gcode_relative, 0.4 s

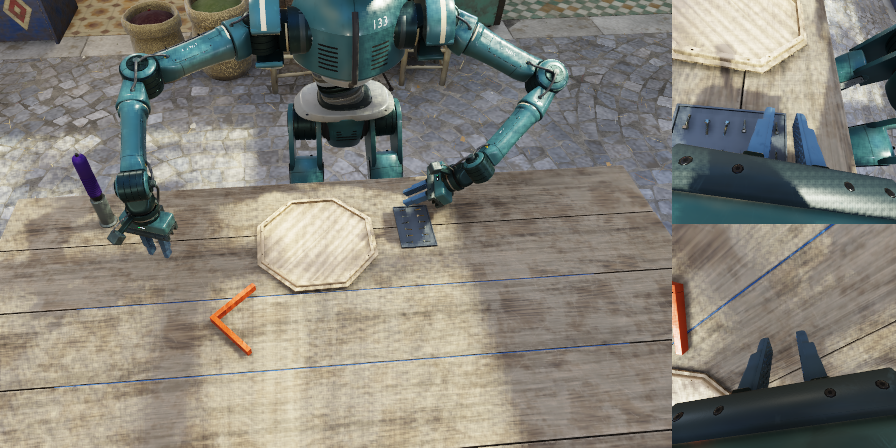R 487 -493 112, 0 0 -100, -35 -94 0, 30. L 320 135 65, -21 -74 -64, -98 17 13, 23. Base. Camera 1289 -153 1064, -66 6 -75, 9 100 0

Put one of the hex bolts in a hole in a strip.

T2 G91 G1 X-1.9 Y0.3 Z-13.0 A0.1 B0.5 C4.4 S10.1
